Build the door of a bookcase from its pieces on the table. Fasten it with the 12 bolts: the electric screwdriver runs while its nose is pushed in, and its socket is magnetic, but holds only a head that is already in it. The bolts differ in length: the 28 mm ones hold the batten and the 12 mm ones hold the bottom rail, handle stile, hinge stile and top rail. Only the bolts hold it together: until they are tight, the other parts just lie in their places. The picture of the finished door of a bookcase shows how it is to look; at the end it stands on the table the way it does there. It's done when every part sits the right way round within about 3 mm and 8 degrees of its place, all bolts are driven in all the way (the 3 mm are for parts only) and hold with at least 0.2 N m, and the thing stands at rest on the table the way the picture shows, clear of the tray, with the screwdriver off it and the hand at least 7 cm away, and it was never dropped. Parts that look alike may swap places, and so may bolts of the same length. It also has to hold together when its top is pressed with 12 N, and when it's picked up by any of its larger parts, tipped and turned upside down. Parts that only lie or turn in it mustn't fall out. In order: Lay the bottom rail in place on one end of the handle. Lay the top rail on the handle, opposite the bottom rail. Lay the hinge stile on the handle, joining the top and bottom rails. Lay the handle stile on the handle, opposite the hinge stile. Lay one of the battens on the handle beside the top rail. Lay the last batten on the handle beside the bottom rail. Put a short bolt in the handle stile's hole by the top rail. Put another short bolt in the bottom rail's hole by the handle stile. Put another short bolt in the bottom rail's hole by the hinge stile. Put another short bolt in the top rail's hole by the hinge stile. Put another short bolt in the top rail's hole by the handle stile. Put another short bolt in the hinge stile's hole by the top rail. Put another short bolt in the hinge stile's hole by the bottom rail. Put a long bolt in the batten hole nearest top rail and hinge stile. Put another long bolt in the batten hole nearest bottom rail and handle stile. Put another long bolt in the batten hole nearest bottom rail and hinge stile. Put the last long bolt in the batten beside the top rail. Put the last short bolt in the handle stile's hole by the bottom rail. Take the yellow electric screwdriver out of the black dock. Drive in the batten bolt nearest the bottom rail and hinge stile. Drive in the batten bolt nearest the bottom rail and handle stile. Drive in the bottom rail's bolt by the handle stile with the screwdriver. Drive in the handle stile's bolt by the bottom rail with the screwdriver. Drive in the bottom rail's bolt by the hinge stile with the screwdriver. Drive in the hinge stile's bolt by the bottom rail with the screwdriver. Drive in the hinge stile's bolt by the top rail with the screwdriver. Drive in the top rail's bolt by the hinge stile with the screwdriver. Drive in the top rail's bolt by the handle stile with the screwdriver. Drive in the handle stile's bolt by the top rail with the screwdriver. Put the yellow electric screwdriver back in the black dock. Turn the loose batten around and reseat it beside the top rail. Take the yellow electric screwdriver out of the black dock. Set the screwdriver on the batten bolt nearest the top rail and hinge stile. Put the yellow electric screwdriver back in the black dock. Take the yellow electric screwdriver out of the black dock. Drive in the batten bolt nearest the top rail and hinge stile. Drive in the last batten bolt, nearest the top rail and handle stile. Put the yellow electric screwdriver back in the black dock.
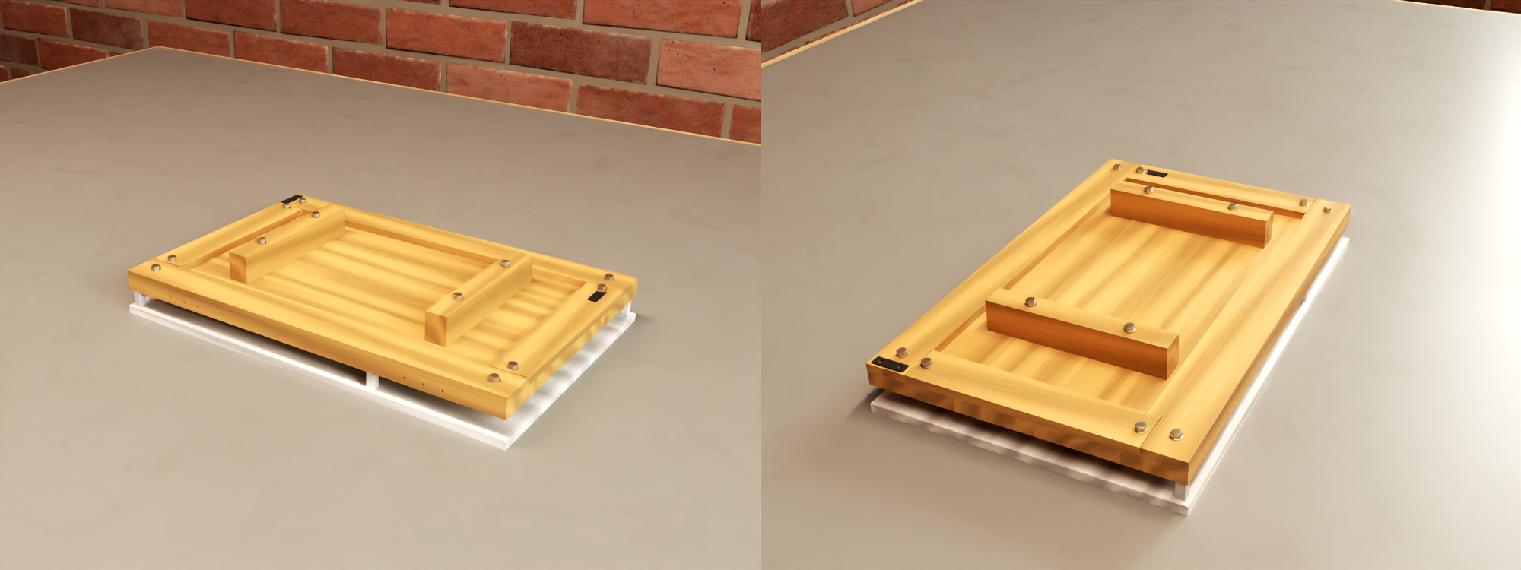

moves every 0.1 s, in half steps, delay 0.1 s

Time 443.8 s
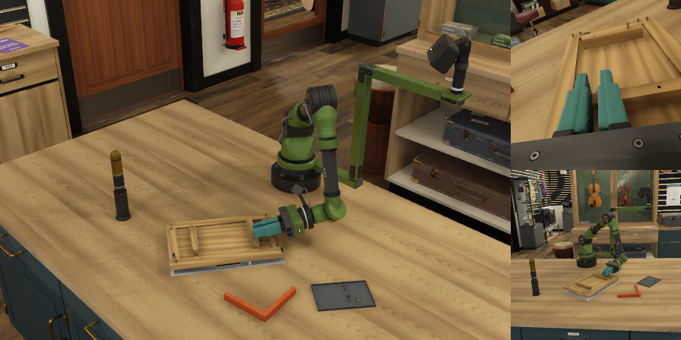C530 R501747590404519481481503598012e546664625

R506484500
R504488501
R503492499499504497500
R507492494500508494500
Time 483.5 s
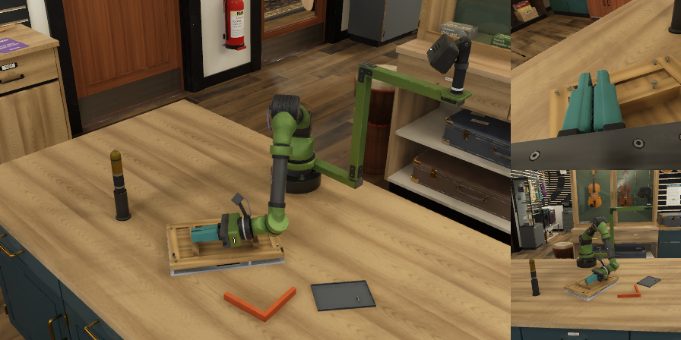C530 R459746582402519501501501600006e522669622

hold
hold
hold
R500500500500500500515
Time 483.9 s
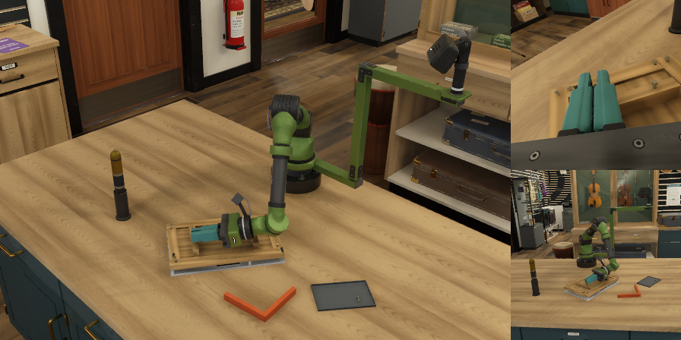C530 R459746582402519501501501600006e522669622

R500500500500500500506
hold
hold
hold
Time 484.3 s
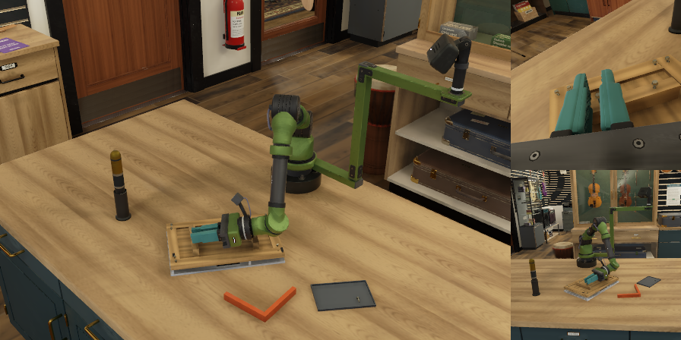C530 R459746582402519501501501600021e522669622

hold
hold
hold
R500498500
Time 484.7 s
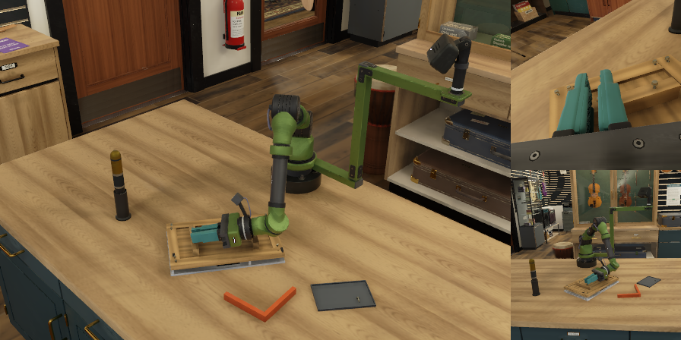C530 R459746582402519501501501600012e522669622

R502494501
R503490499
R506484500
R506482500
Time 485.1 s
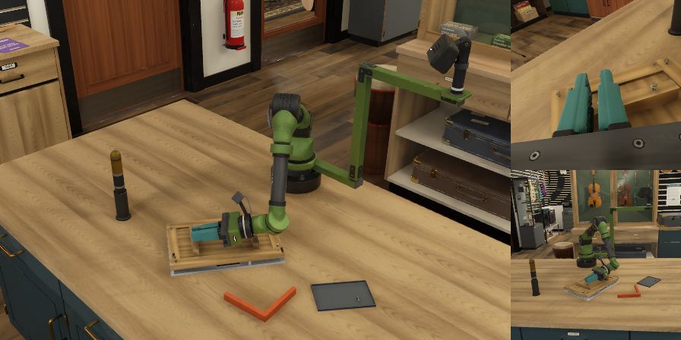C530 R460744582402519501501501600012e523668623

R504488500
R505492498498502499500
R515492495500506496500
R527494491500510489500
